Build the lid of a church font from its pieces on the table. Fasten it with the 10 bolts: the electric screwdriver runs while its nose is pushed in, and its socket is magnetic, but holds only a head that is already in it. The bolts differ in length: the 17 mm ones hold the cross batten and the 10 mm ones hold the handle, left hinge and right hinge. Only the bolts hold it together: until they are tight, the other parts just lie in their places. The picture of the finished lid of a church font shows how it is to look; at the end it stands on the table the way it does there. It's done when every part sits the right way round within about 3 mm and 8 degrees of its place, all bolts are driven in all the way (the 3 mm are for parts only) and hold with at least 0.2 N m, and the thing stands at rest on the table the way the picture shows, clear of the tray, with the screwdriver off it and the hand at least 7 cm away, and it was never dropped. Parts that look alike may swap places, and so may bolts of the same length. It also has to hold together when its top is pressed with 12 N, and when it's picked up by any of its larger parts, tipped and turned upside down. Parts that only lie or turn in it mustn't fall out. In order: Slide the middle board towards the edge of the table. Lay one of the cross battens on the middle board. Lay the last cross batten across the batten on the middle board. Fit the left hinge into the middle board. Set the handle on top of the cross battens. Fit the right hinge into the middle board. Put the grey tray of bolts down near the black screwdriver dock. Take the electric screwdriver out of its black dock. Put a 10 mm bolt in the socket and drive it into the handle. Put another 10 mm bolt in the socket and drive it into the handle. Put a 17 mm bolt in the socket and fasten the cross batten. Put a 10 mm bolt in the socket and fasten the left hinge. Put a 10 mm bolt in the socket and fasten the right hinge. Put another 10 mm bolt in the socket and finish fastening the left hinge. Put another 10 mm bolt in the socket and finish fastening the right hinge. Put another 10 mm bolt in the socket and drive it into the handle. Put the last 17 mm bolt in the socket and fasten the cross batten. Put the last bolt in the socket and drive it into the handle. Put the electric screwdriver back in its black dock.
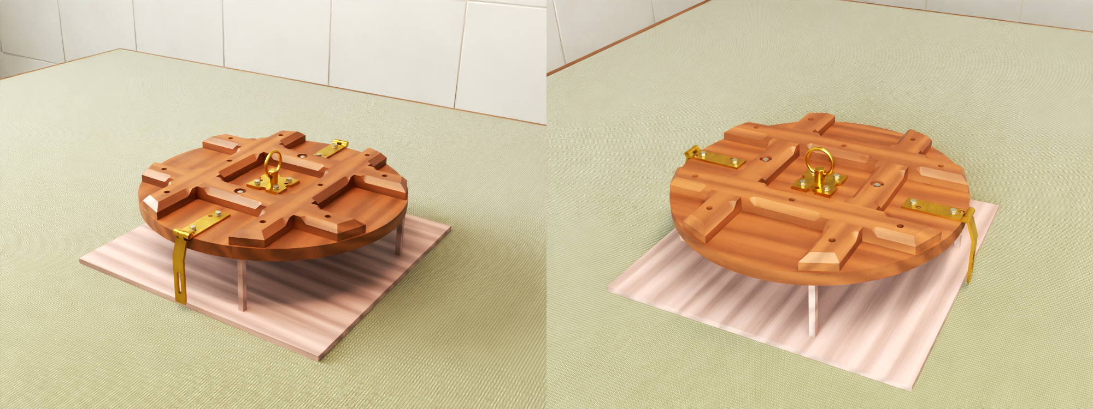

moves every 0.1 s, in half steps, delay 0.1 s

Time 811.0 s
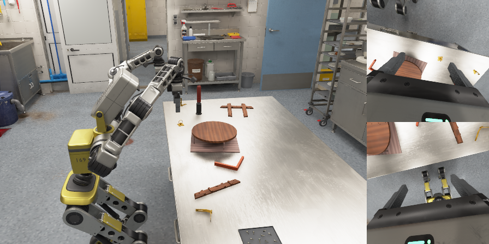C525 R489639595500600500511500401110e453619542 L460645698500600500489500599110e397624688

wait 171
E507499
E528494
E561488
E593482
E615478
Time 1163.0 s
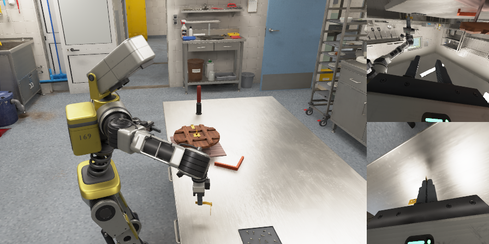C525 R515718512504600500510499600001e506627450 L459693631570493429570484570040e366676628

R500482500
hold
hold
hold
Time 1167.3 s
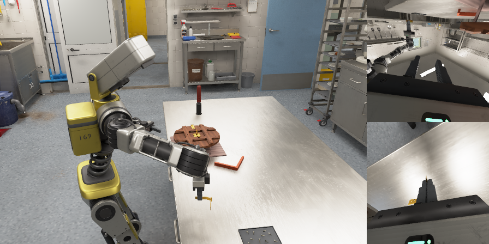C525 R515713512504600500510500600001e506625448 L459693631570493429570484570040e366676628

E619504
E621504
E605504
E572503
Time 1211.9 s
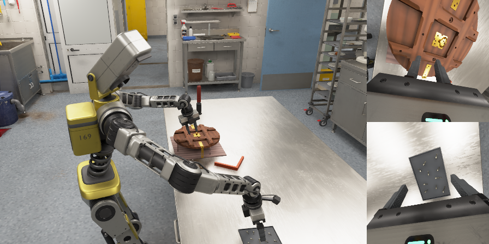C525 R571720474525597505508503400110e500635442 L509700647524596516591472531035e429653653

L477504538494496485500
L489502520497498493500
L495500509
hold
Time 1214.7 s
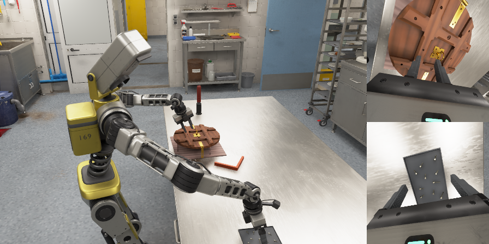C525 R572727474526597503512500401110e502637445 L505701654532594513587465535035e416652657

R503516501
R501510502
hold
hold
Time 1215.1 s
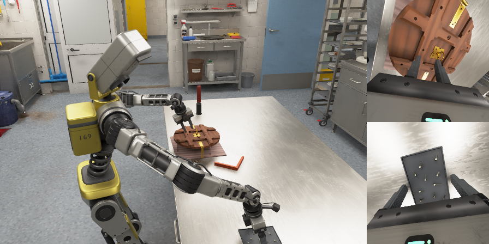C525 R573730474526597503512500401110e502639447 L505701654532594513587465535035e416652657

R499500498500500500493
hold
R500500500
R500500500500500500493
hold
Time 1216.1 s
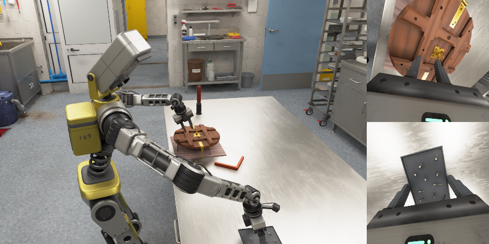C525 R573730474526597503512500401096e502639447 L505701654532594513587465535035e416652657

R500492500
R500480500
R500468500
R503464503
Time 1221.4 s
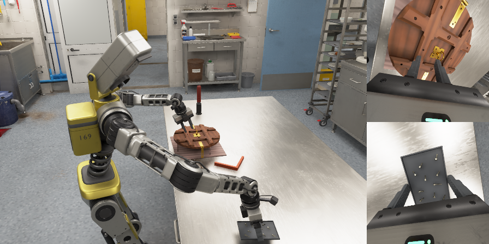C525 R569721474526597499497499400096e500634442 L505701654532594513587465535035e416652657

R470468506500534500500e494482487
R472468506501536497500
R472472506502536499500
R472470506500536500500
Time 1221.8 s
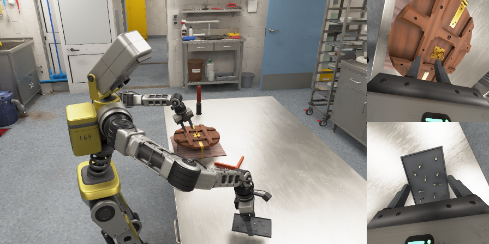C525 R564715475525597492471499404096e499631440 L505701654532594513587465535035e416653657

R471470508500534500500
R470468506500534500500
R471468504500536500500
R472468506499536498500
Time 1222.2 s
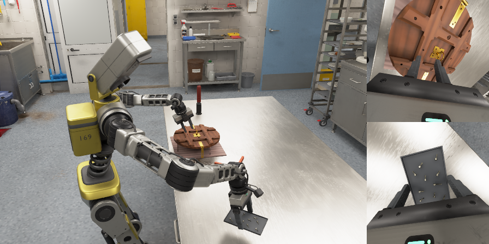C525 R557710477521597486447499415096e497630438 L505701654532594513587465535035e416653657

R471470508499536498500
R468470507500536500500
R467468505500534500500
R467468505500534500500e499488498
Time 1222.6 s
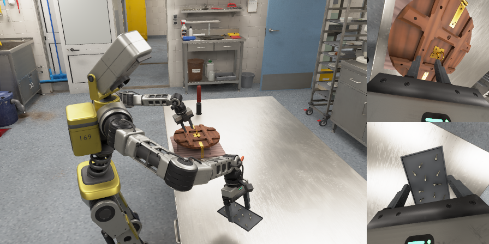C525 R551705478517597480426500433096e497629437 L505701654532594513587465535035e416653657

R469466509500536500500
R470468511500536500500
R471468508500534500500
R471468508500534500500
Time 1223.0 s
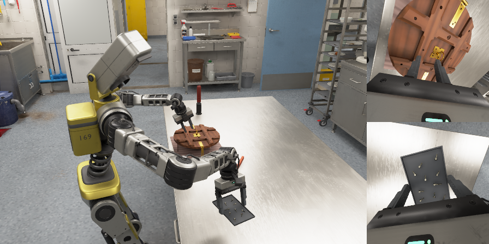C525 R544698479510597476409499458096e496627436 L505701654532594513587465535035e416653657

R471468508500536500500
R469470509500536500500
R470468511499534498500
R472468510499534498500
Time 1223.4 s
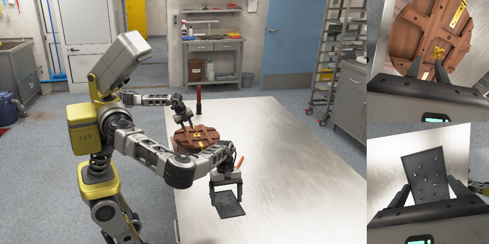C525 R538693481504597475402499481096e496626436 L505701654532594513587465535035e416653657

R473468507500534500500
R476472506500530500500
R481478506500522500500
R487484506498516501500
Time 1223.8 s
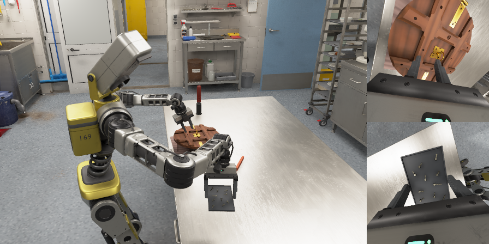C525 R532687482498597474400500506096e496625436 L505701654532594513587465535035e416653657

R491488504498510501500
R496490502500504500500
hold
R498494501
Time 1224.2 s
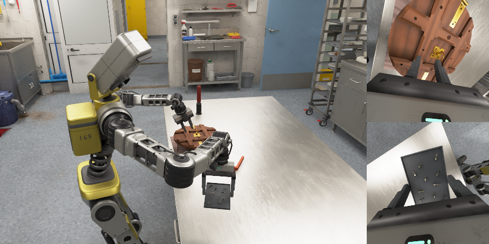C525 R530686483496597474401500514096e496625436 L505701654532594513587465535035e416653657

hold
hold
L498500501 B500500503
R503494507 L493500505500498500500 B500500509
R507494517498496501500 L483500512500496500500 B500500517
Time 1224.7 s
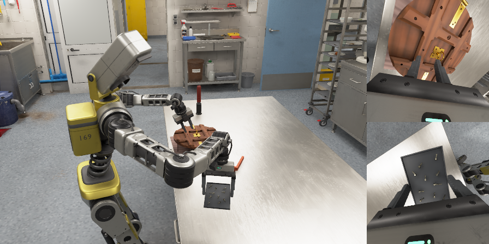C525 R530686483496597474401500514096e496625436 L505701655532594513587465535035e415653657

R509494527498494501500e519494520 L475500519498494501500 B500500525
R508494531500494500500 L471500520498494501500e472496505 B500500532
R510494533499494498500 L469500520500492500500 B500500540
R509494531499492498500 L466502518500492500500 B500500547
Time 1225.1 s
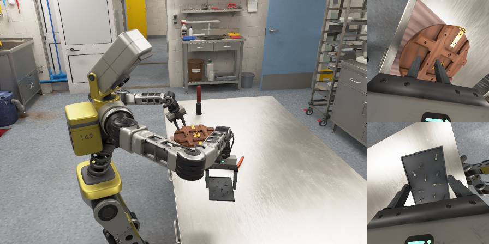C525 R535686497498597474400499504096e506625446 L492700664530594516583466545035e403651658

R508492531500492500500 L466498519500494500500 B500500554
R504492530500494500500 L469500515500494500500 B500500560
R502494528500494500500 L472500513500494500500 B500500565
R501494526500494500500 L473500509500494500500 B500500570
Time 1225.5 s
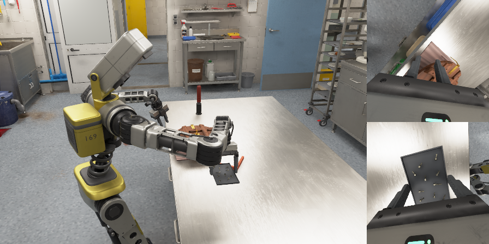C525 R541686523504596474402499483096e521625468 L463700678526594523571466561035e377650655

R499494522500496500500 L475500507 B500500574
R497492520500496498500 L476500506500496500500 B500500578
R496494516500496498500 L480500502 B500500580
R495494514e501492512 L484500501500496500500 B500500582
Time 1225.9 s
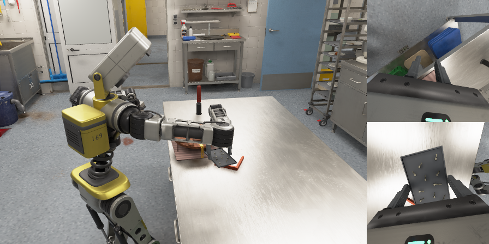C525 R539686557510596476409499458096e534626498 L425701687519594528553466577035e347648644

R497494510500498500500 L486500501 B500500583
R497494508 L488500500 B500500584
B500500583
B500500582
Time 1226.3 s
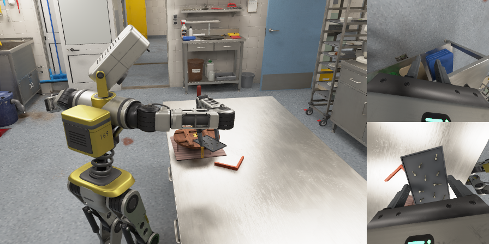C525 R529686591517597480424500435096e539625533 L384701685511594532531466589035e320645624

R501492496 L504500500 B500500580
R502492495 L506500501 B500500577
R505494491500502500500 L510500503500502500500 B500500573
R506494490 L513500505 B500500569
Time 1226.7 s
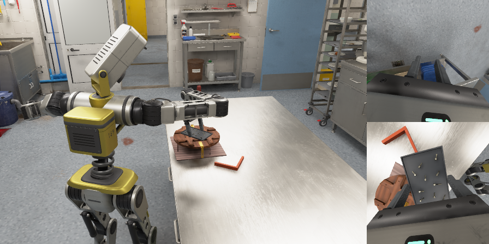C525 R512686617521596484441500419096e536625563 L349701674503594534509466594035e302646600

R509494487500504500500 L516500508500504500500 B500500564
R511494486 L518500509500504500500 B500500559
R516494484500504500500 L519498511500504500500 B500500552
R518494484500506500500 L522498514500506500500 B500500546
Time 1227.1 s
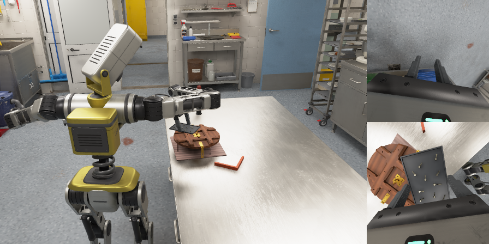C525 R497686633523597488456499410096e530625584 L326701662497594534493466594035e293648580

R520494483499508499500 L526500517500506500500 B500500539
R519496482499506499500 L526500519500506500500 B500500531
R524494481501506499500 L527500521500506500500 B500500523
R525494481502506499500 L530500522500508500500 B500500516
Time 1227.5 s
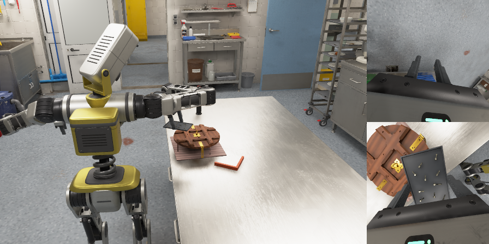C525 R488686640524596490463499407096e526625595 L316701655495594534485466593035e291651569

R524494479500508500500 L531498521501508502500
R525494480498508501500 L528500521500506500500
R522494482500506500500 L525500518500506500500
R512494490 L517498512
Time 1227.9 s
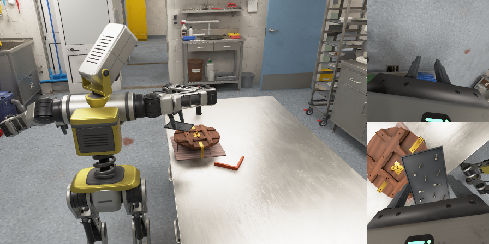C525 R491686638524597489461499408096e528624592 L319701657496594534488466593035e294652572

R503494495
hold
L500500500
hold
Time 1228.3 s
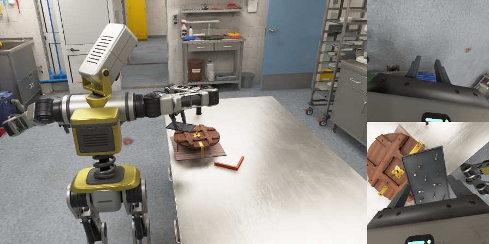C525 R493686636524597489460500409096e529624590 L322701659496594534489466593035e295653574

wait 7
B501500500
B506500500
B513500500
B521500499
R500496500 L500502503 B528500499
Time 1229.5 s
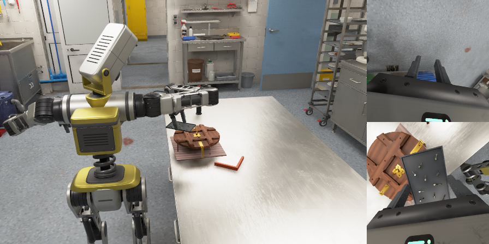C525 R493686638524597489460500409096e529624592 L322700661496594534489466593035e295653576

B535500499
B541500499
B547500499
L501500502 B553500498
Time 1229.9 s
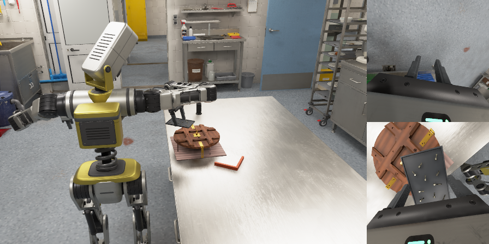C525 R492686652524597489459500409096e528624606 L320701676496594534490466593035e294653591

R500494500 B558500498
B562500498
B565500499
B568500498
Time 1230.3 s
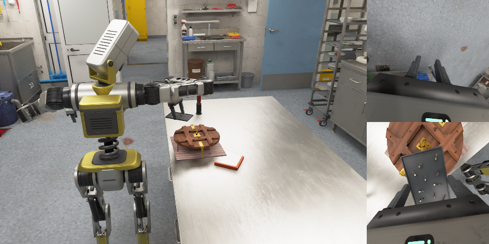C525 R490686676524597489459500409096e526624630 L319700701496594534490466593035e291653616

B570500498
B572500498
L500500500 B572500498
R500494500 B572499498
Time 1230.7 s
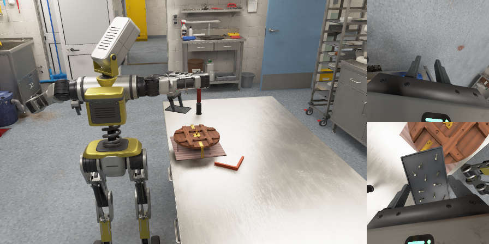C525 R488686706524597489458500409096e523624659 L316701732496594534491466593035e289653647

L502500499 B571499498
B570500498
L499500498 B568500498
R496494498 B564500498
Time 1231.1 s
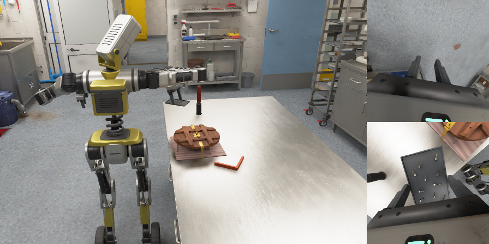C525 R486686736523597489458500409096e521624689 L315701763497594534491466594035e286653679

B560500498
R499494498 B556500499
B551500499
L499500498 B545500499
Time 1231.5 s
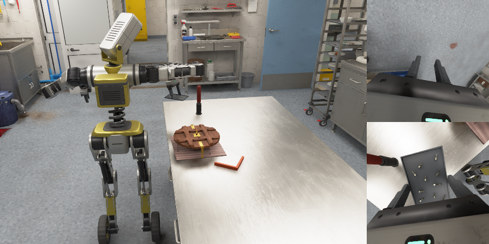C525 R484686762523597489457500410096e518624715 L313701790497594534492466594035e284653706

B539500499
B533500499
B526500499
B518500499
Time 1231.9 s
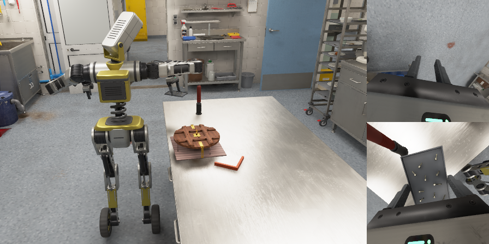C525 R482686780523597488457500410096e517624732 L312701808497594534492466594035e283653723

R499492498 B511500500
B504500499
R502494496 L503498500500502500500 B500500491
R514494485500504500500 L516498510500504500500 B499500478
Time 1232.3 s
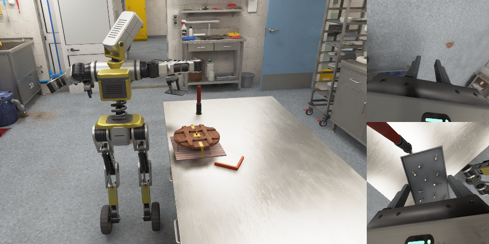C525 R482686785523597488457500410096e517624738 L312701813497594534492466594035e282653729

R529494472500510500500 L538498522500508500500 B500500463
R535496465500512500500 L553500530500510500500 B501500450
R534496461500512500500 L555500527500512500500 B501500439
R530494462499510499500 L549498521501510501500 B500500432
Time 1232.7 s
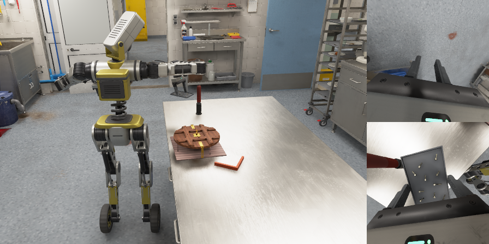C525 R496686770521597485443500418096e524623718 L332701824502594534507466594035e292654745

R522492468498508499500 L541498514502508501500 B500500428
R513494477500506500500 L530500507500506500500 B500500428
L512500503 B500500431
R497494501 L496500500 B500500437
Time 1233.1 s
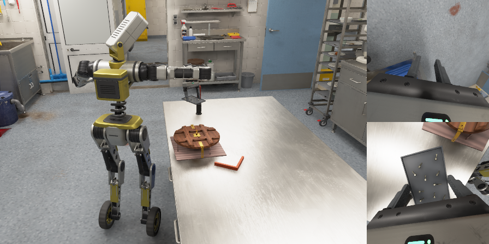C525 R516686740516597480423499436096e528622683 L372701837511594532532466588035e314655769

R492492514498496499500 L481498497501498498500 B500500445
R489492528499494497500 L468500498501494498500 B500500457
R485494539501492498500 L455500498500490500500 B500500471
R483494549500488500500 L441502498500488500500 B500500486
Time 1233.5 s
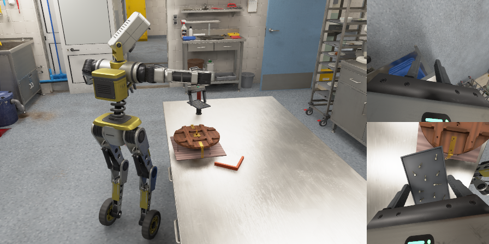C525 R522686722513596477414500448096e526623664 L395700838516594530545466582035e326655781

R482494553500488500500 L435500497500488500500
R483492547500490500500 L441500498500490500500
R488494532500492500500 L460500498500494500500
R495494515 L480500497
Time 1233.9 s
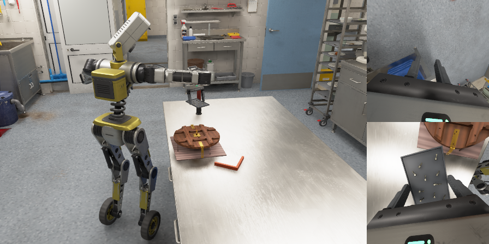C525 R520686729514597478417500444096e526624671 L386701838514594531540466585035e319654779

hold
L498500499
hold
R499494502 L498500499500498500500
hold
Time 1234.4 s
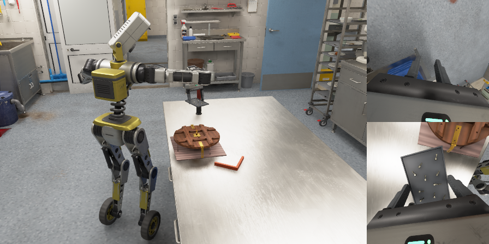C525 R519686731515597479418499442096e526625673 L383701838514594531539466585035e317653778

hold
hold
hold
L500500500
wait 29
R496498501
R490504503
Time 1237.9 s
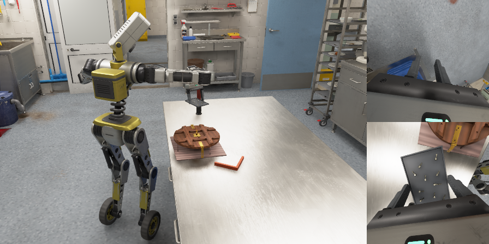C525 R519686731515597479418500442096e526625673 L383701838513594531538466586035e317653778

R484514509
R478522513
R470534519
R464544523
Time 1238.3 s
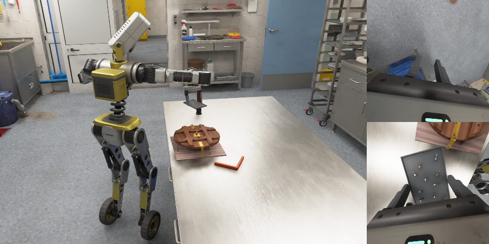C525 R515691733515597478418499442096e526626675 L383701838513594531538466586035e317653778

R461548526500498500500
R460548528
R457548525
R458548523e484544537
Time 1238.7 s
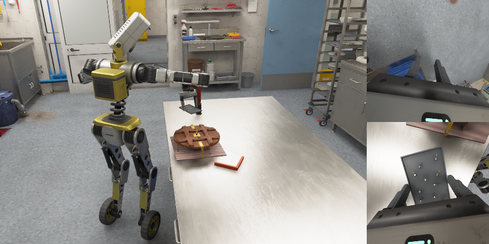C525 R507702739515597479419499442096e525632684 L383701838513594531538466586035e317653779

R457548525501498498500e476574525
R455548524e469588521
R456548522e465580521
R460546524e464564523
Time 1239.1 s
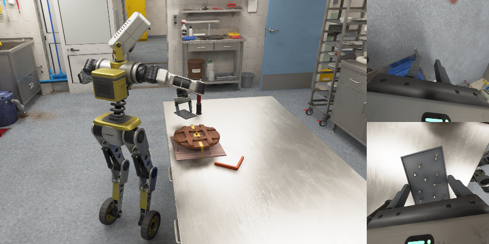C525 R498714744516596479419500441096e520646691 L383701838513594531539466586035e317653778

R467542522
R474538518e474536518
R485528512
R490522505
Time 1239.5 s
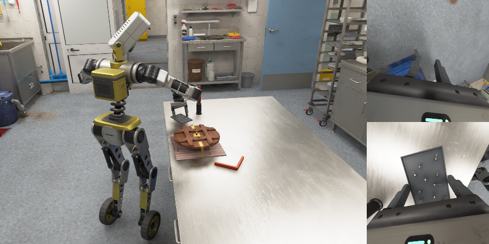C525 R491724748516596479419500441096e513657695 L383701838513594531538466586035e317653778

R497516503
R498516499
R500510500
R498504499
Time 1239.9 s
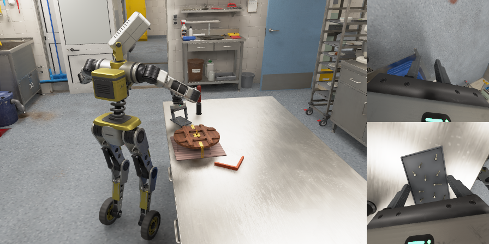C525 R491729748516596479419500441096e511660696 L383701838513594531538466586035e317653778

R499500502
hold
R500496500
hold
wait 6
